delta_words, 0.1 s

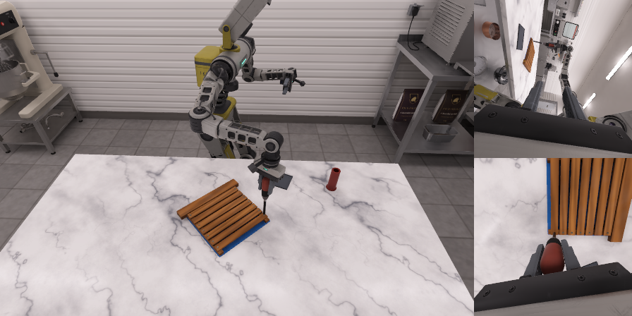R 99 802 748, -8 99 -12, -78 1 62, 32. L 259 749 1459, -32 -1 -95, 0 -100 1, 40. Base. Camera 987, -1 65 76, 100 1 0

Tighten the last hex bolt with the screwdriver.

R left 1 down 3 tipaway 0 close 32 L right 0
